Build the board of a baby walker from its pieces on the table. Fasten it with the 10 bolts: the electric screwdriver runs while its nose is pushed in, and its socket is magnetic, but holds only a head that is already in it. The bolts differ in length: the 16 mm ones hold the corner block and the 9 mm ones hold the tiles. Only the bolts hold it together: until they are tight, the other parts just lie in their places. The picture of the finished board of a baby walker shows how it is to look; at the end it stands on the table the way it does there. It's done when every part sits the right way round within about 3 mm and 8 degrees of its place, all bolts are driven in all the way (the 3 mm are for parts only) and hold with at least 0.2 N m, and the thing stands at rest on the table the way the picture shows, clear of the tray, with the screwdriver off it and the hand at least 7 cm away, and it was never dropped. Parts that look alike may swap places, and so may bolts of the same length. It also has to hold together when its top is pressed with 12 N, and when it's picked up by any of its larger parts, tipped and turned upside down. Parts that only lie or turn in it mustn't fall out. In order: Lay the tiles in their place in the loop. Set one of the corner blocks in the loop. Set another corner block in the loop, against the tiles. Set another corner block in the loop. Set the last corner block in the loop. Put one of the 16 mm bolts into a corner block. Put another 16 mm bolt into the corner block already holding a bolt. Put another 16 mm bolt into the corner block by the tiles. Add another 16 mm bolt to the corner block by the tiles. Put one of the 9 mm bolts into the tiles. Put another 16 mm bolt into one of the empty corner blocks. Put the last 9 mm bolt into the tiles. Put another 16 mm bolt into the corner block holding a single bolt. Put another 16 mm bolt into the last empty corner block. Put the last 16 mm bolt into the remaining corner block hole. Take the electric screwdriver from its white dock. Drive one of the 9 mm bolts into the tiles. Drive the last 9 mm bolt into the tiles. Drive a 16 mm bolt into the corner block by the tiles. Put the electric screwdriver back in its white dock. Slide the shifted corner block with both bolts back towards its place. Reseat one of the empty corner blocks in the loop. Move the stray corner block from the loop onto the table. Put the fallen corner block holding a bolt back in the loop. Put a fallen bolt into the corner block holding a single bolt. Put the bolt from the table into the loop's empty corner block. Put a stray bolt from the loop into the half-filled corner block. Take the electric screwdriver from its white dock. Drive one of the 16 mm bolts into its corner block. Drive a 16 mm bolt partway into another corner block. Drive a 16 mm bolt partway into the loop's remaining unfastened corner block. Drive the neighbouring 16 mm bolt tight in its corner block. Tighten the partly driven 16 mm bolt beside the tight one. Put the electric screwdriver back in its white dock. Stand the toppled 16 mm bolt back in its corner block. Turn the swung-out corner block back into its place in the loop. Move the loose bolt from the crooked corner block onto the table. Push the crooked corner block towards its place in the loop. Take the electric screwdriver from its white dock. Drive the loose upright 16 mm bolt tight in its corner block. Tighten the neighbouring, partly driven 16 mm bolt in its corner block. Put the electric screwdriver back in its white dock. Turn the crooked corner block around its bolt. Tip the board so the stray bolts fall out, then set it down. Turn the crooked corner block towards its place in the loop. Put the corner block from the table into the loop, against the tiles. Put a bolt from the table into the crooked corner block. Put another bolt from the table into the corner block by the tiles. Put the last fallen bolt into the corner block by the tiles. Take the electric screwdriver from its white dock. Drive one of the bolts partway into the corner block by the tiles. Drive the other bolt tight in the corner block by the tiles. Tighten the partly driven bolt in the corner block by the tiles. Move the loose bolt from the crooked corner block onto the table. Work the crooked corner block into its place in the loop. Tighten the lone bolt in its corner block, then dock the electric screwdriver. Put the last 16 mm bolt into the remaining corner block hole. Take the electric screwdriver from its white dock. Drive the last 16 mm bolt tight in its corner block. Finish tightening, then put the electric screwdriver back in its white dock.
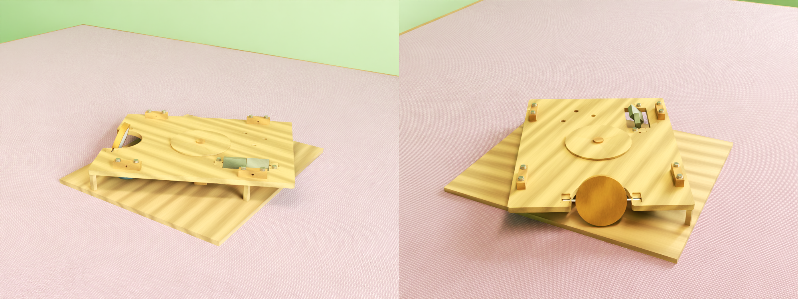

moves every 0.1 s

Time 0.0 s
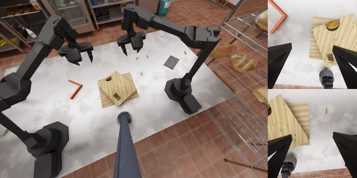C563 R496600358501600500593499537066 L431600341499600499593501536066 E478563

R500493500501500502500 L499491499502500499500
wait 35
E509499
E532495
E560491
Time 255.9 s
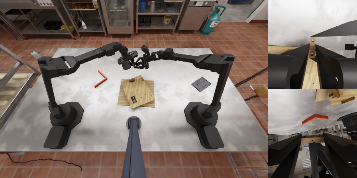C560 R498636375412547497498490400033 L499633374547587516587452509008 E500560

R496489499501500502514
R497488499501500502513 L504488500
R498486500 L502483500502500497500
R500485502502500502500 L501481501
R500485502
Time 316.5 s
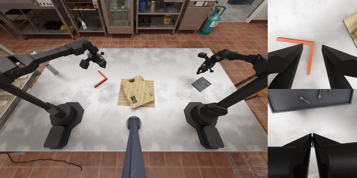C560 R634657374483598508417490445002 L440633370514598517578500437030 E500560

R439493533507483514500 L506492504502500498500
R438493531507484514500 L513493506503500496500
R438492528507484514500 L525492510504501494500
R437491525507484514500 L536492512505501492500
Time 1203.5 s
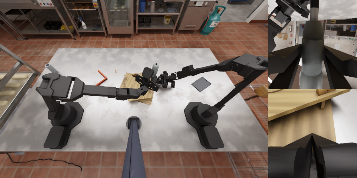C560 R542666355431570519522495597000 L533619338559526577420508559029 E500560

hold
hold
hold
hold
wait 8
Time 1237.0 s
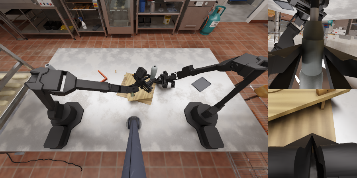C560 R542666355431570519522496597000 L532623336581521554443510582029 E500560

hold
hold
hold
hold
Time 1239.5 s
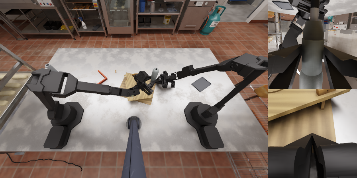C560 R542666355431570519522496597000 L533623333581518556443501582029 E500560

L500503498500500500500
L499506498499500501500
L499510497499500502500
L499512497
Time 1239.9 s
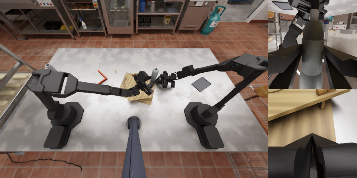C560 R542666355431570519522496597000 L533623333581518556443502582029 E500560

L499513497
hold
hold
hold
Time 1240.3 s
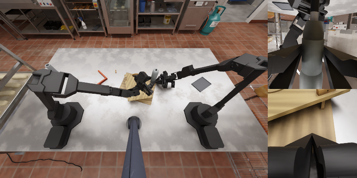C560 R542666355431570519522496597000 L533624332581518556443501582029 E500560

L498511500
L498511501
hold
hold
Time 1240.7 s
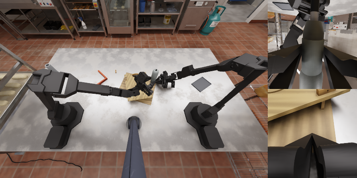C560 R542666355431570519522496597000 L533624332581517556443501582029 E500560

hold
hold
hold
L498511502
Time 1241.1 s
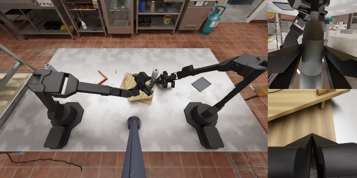C560 R542666355431570519522496597000 L533624332581518556443501582029 E500560

hold
L499511502
hold
L498511502
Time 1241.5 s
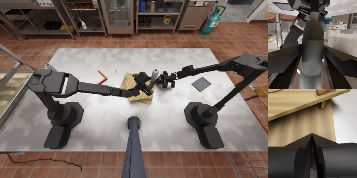C560 R542666355431570519522496597000 L533624332581518556443501582029 E500560

hold
L498510502498499502500
hold
L498510502
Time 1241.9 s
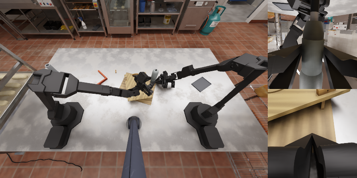C560 R542666355431570519522496597000 L533624332581518556443502582029 E500560

hold
hold
hold
hold
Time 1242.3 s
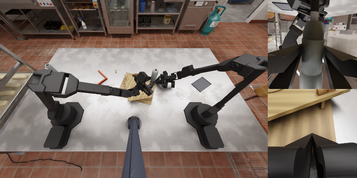C560 R542666355431570519522496597000 L533624333581518556443502582029 E500560

hold
hold
hold
hold
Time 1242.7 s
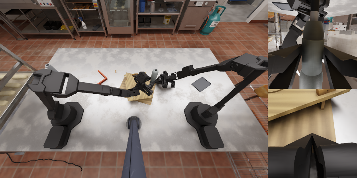C560 R542666355431570519522496597000 L533625333581518556443502582029 E500560

L499503500500500501500
L501482500501500497500
L502463500502500494500
L502456500502500492500
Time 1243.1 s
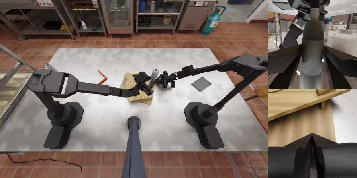C560 R542666355431570519522496597000 L533624332581518556443501582029 E500560

L502454501502500491500
L501449501
L501446501
L500443500
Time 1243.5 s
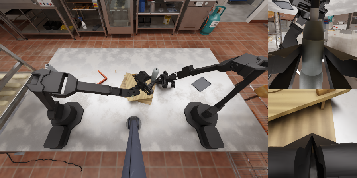C560 R542666355431570519522496597000 L533621332581517556443502582029 E500560

L499445500
L499452499501500493500
L499455499501500494500
L499453499
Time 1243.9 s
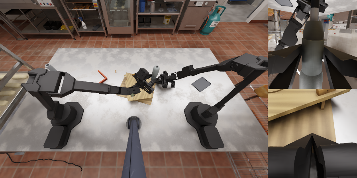C560 R542666355431570519522496597000 L533617333581517556443502582029 E500560

L499452499
L499454499
hold
hold
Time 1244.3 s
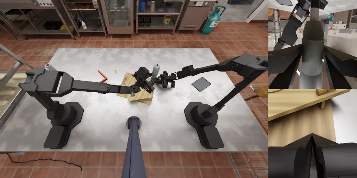C560 R542666355431570519522496597000 L533615333581517556442502582029 E500560

hold
hold
hold
hold
hold
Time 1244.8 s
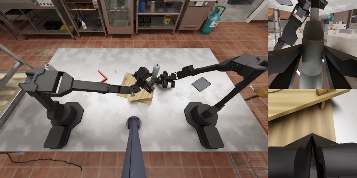C560 R542666355431570519522496597000 L533615333581517556442502582029 E500560

hold
hold
hold
hold
hold
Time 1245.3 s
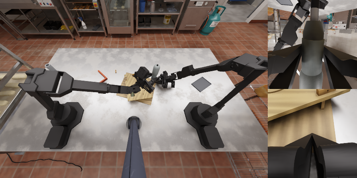C560 R542666355431570519522496597000 L533615333581517556442502582029 E500560

hold
hold
hold
hold
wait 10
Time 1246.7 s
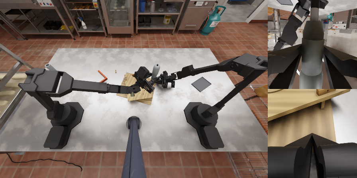C560 R542666355431570519522496597000 L533615333581517556443502582029 E500560

hold
hold
hold
hold
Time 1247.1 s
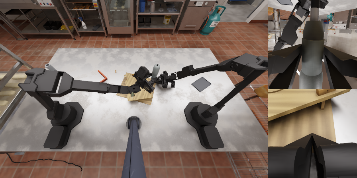C560 R542666355431570519522496597000 L533615333581517556443502582029 E500560

hold
hold
hold
hold
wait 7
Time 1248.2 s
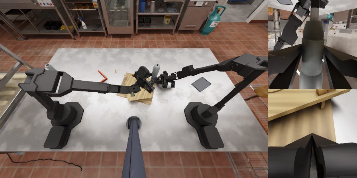C560 R542666355431570519522496597000 L533615333581517556443502582029 E500560

hold
hold
hold
hold
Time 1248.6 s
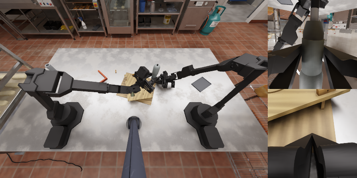C560 R542666355431570519522496597000 L533615333581517556443502582029 E500560

hold
hold
hold
hold
hold
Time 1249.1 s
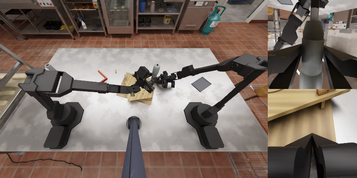C560 R542666355431570519522496597000 L533614333581517556443502582029 E500560

hold
hold
hold
hold
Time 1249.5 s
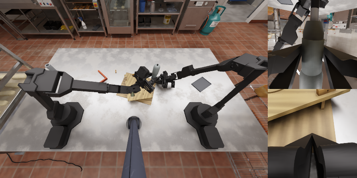C560 R542666355431570519522496597000 L533614333581517556443502582029 E500560

hold
hold
L500468499502499494500
L503474500502498494500
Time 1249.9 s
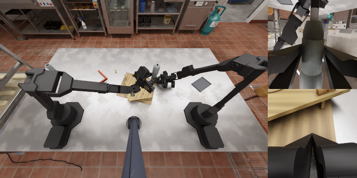C560 R542666355431570519522496597000 L533614333581517557442502582029 E500560

L505473499503494494500
L507471498503491493500
L507474495503488494500
L506475493502487494500
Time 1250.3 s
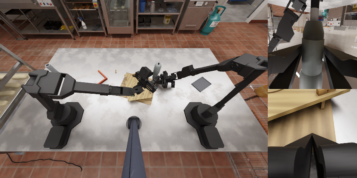C560 R542666355431570519522496597000 L535611332575513565435502576029 E500560

L504477492501486495500
L501480492500487496500
L499483492499487497500
L498485493498489498500
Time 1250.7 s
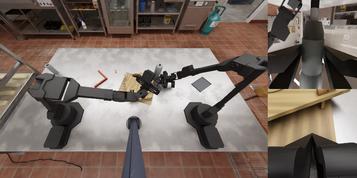C560 R542666355431570519522496597000 L535610330565513574425502566029 E500560

L498489493498490498500
L498493494498493498500
L499498495499495498500
L499502497501497499500
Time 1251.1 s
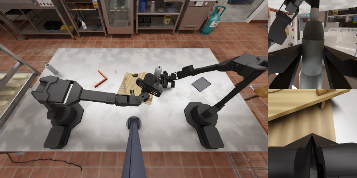C560 R542666355431570519522496597000 L534613328559517579420502560029 E500560

L499500499
hold
hold
L500489499
hold
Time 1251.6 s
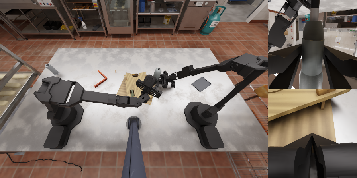C560 R542666355431570519522496597000 L534616328558517580419502559029 E500560

hold
hold
hold
hold
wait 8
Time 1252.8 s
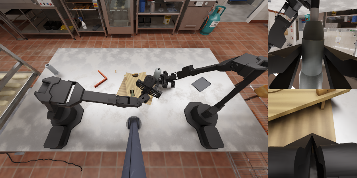C560 R542666355431570519522496597000 L534616328558517580419502559029 E500560

hold
hold
hold
hold
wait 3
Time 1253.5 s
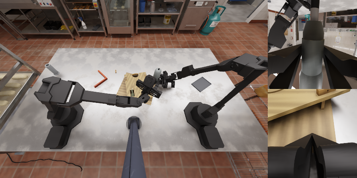C560 R542666355431570519522496597000 L534616328558517580419502559029 E500560

hold
hold
hold
hold
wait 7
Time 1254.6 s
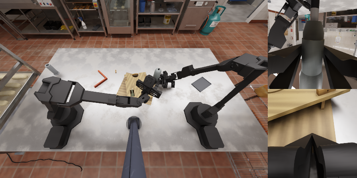C560 R542666355431570519522496597000 L534616328558517580419501559029 E500560

hold
hold
hold
hold
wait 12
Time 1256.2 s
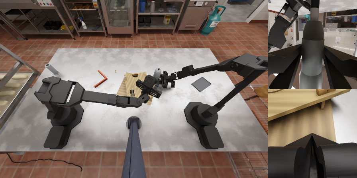C560 R542666355431570519522496597000 L534616328558517580419501559029 E500560

hold
hold
hold
hold
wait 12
